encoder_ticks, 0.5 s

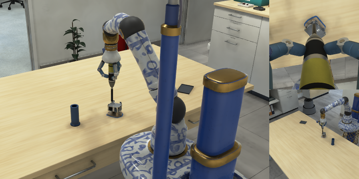R joints -21 31 -40 87 19 70 111, 542 -59 198, -3 -2 -100, -67 -74 3, 29, tips 0 -23 132, 23 12 132, -16 9 132. Torso joints 456. Base. Camera -744 821 884, 70 -56 -43, -61 -79 3
1806,2396,1597,3043,2264,2847,3310,29,0,-23,132,23,12,132,-16,9,132,456,0,0,2048

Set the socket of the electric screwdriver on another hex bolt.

1810,2393,1604,3049,2259,2841,3281,14,0,-7,121,4,-1,117,2,-1,117,456,0,0,2048
